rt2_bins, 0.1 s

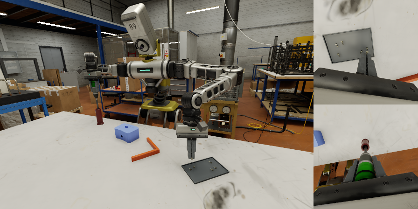R 250 -316 245, 1 0 -100, 3 -100 0, 35. L 449 382 59, 18 5 -98, 40 -92 2, 2. Base. Camera 934 492 406, -86 -44 -28, -44 90 -5

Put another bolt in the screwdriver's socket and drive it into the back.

0 129 129 138 128 128 128 198 139 118 130 132 119 106 254 128 128 128
